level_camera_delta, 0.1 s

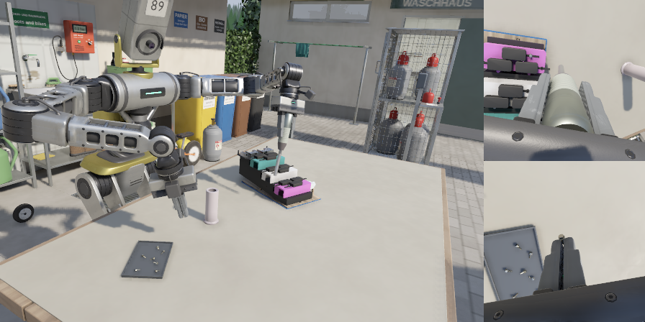R -128 417 779, 22 96 17, 97 -24 10, 2. L 166 264 1092, -3 96 -27, -85 -17 -50, 34. Base. Camera 526, 2 32 95, 100 -7 0

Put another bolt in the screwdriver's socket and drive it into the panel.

R526481538515517494499 L463485491488500514490 B500500500
